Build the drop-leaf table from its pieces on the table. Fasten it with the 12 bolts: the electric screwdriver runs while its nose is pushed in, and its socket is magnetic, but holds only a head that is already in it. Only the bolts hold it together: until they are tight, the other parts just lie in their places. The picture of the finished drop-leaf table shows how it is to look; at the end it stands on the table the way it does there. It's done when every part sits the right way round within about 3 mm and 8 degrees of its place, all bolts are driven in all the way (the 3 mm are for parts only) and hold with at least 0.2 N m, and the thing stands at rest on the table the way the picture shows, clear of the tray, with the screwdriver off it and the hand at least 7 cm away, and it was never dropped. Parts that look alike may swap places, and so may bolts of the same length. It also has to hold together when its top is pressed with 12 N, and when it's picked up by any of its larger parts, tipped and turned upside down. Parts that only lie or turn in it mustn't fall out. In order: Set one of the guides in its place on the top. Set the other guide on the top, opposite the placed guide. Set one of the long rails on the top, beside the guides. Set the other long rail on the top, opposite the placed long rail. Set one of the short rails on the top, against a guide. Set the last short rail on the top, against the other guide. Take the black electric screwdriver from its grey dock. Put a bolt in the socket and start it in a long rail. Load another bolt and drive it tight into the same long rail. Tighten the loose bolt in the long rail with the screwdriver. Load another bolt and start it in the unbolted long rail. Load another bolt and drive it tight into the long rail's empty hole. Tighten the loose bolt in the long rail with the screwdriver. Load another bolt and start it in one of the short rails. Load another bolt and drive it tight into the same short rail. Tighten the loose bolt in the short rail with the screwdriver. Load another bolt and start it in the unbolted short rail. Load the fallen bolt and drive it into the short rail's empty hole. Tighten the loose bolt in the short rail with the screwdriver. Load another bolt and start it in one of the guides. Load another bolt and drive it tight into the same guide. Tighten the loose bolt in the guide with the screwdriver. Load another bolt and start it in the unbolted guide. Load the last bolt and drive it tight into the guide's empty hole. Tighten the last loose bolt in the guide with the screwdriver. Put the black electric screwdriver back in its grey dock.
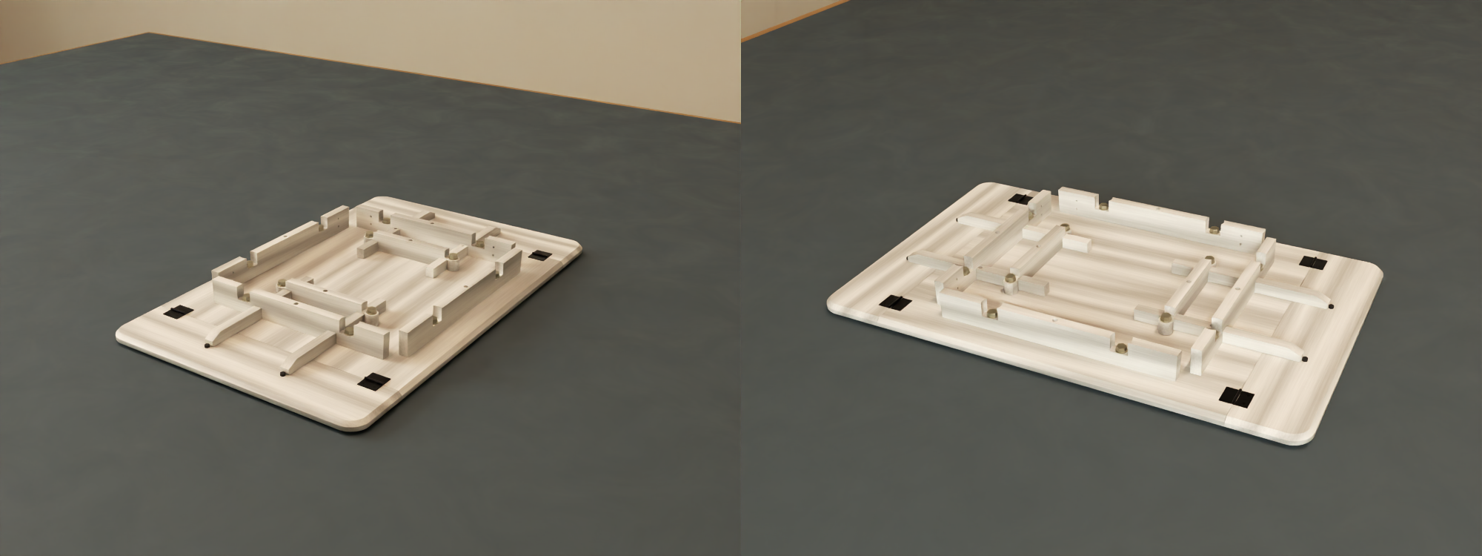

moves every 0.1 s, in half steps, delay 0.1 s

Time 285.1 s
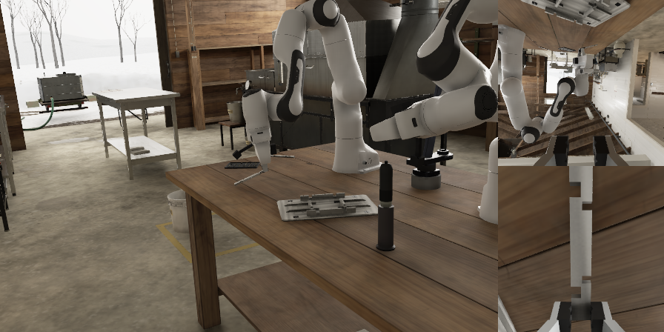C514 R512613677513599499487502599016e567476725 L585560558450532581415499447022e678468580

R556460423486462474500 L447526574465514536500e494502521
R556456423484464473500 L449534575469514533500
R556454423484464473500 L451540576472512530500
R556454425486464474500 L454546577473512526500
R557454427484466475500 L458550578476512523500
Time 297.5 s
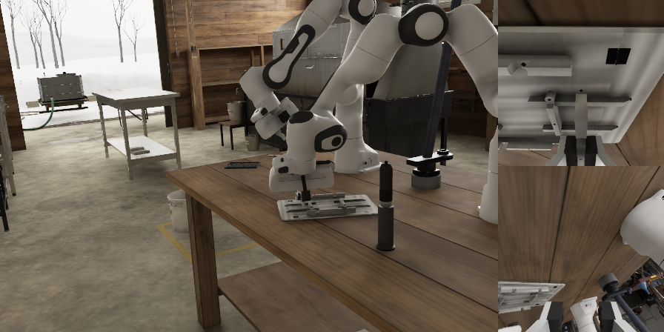C514 R536588706553585492570462561031e603469722 L537623613500595532400501497006e621495584

R490522601535560504500 L502516501
R490524601533560504500
R489522600533560504500
R489524600532562501500
R489524598532562501500
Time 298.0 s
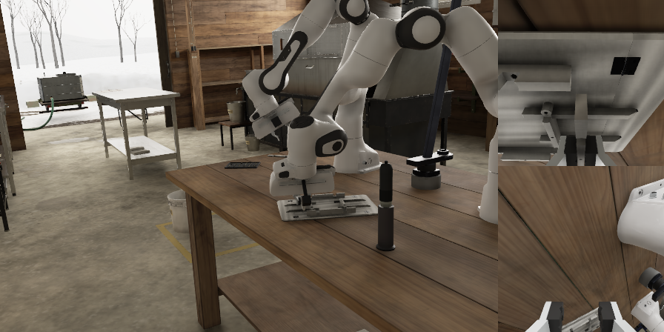C514 R534594733546588490589454500031e600469722 L537626613500595532400501497006e619497584

R490524601531562503500e462498522
R489524600529562502500
R488524602527564502500
R490524603527564502500
R490522603527564502500
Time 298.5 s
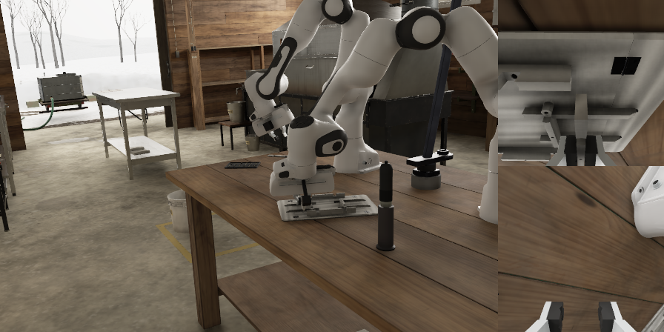C514 R531600760539591488570463439031e590469731 L537626613500595532400501497006e619497584

R488522602525564501500
R488524602525566501500
R490526601523566500500
R490524601521566501500
R488524602521566501500
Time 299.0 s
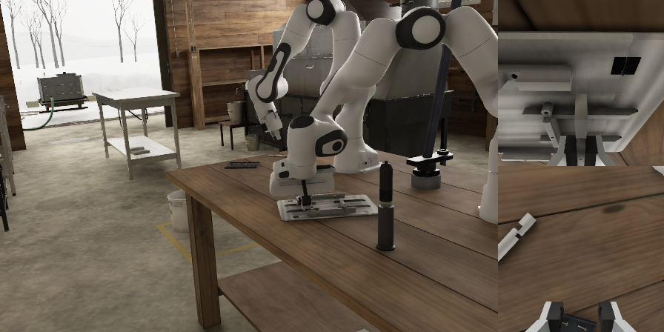C514 R529606787531594487518480404031e582471748 L537626613500595532400501497006e619497584

R488524602521566501500
R489526598519564501500e486526572
R489530588515556499500
R491536569511544500500
R494538545508528501500
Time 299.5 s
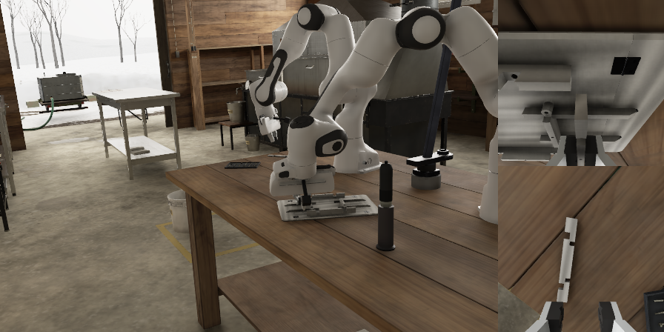C514 R526613812524596486462496408031e578477766 L537626613500595532400501497006e619497584

R495536524506514502500
R495528509
R497518503
R500508500
R500504500500500500500
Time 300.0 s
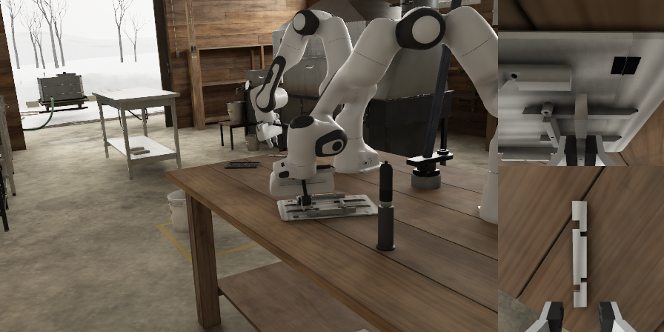C514 R526620817522597487453499412031e575482774 L537626613500595532400501497006e619497584

hold
hold
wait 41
L498502499
L498506499499500502500
L500510500
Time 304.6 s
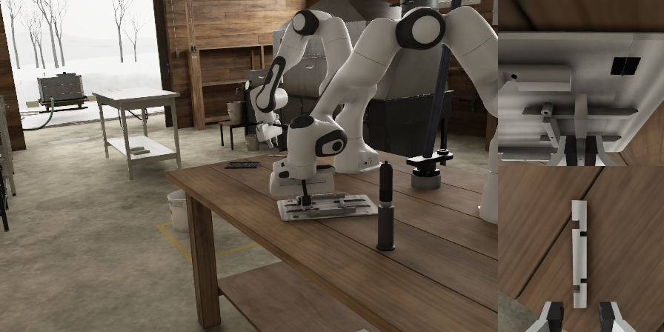C514 R526621817522597487453499412031e574483774 L537626613500595532400501497006e619497584

L502510501499500502500
L500508500
L500506500
L500508500
L500508500
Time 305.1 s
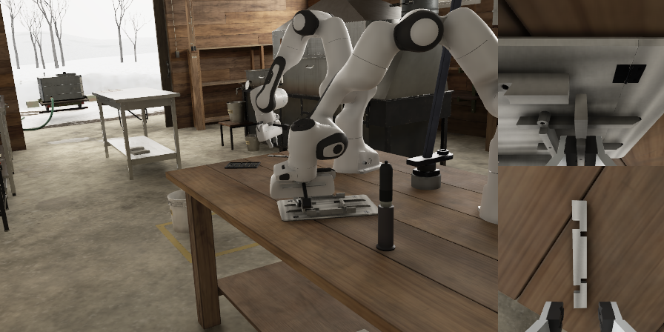C514 R526621817522597487453499412031e574483774 L537628613499595531400500497006e618498584

L500508500
L498506499
L500506500
L500506500
L500500500
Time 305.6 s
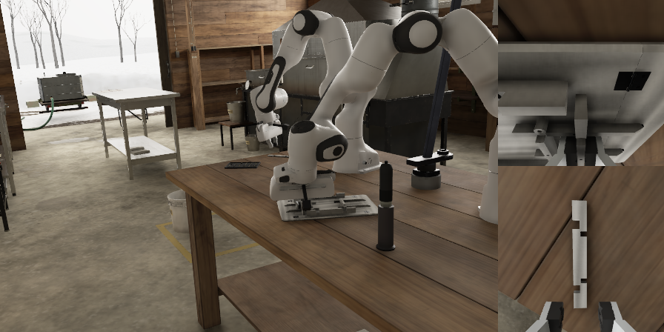C514 R526621817522597487453499412031e574483774 L537629613499595531400500497006e618499584

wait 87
L500500500500500500514
R497502501 L500500500500500500511
R494506504
R489512507 L502494501
R484516509 L502488501
R481520510 L500476500
R483526511 L500468500
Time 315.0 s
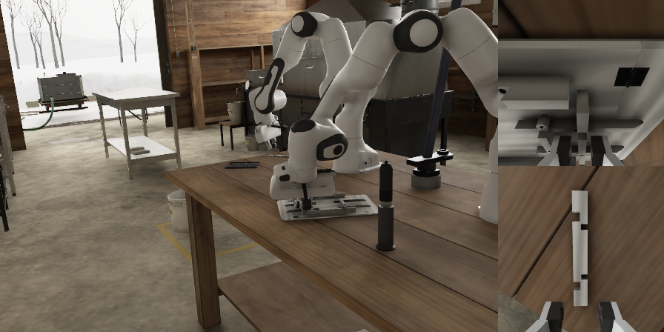C514 R524623818522597487453499412031e573485777 L537628613499595531400499497017e618498584

R488528508 L498462499
R494528504 L500464500
R497522501 L500470500
R500518500 L499480502
R500510500502498501500 L500492500
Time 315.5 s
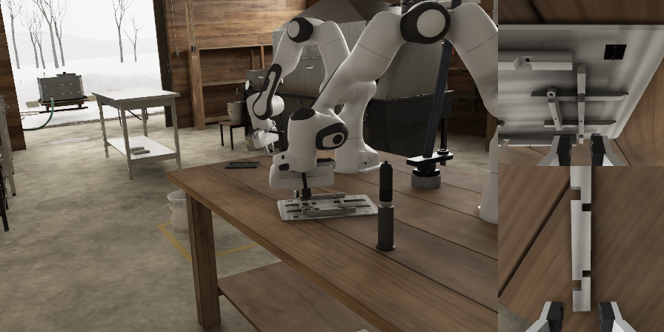C514 R521630820523596486453499412031e569490781 L537619613499595531400499497017e623493584

R500506500
hold
R500504500
R500502500
hold
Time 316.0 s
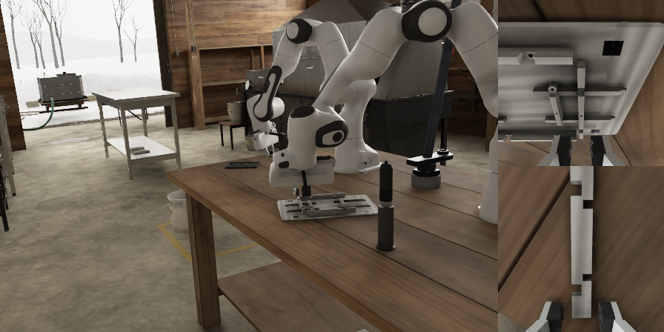C514 R521632820522597487454499411031e568491782 L537618613499595531400500497017e623492584

hold
R500500500500500500469
hold
hold
hold
hold
